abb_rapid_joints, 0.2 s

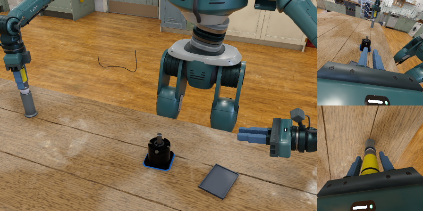R joints 61 75 -77 74 -93 74 -122, 425 -550 143, 0 0 -100, -86 -50 0, 52. L joints 33 50 -47 66 -38 80 -107, 457 238 167, 0 -98 -20, -100 0 0, 16. Torso joints 466. Base. Camera 1140 262 676, -78 -31 -55, -37 93 1
T_ROB_R: MoveAbsJ [61.0,75.3,-77.0,74.2,-92.8,73.5,-121.6], vmax, fine, tool0;
T_ROB_R: g_MoveTo 51.9;
T_ROB_L: MoveAbsJ [32.6,50.0,-46.6,65.6,-37.6,80.4,-107.1], vmax, fine, tool0;
T_ROB_L: g_MoveTo 15.8;
Set_torso [466.1];
Set_base [0.0,0.0,0.0];

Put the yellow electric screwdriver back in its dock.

T_ROB_R: MoveAbsJ [61.3,75.5,-76.9,74.5,-92.8,74.0,-121.5], vmax, fine, tool0;
Set_base [-0.2,0.2,0.0];
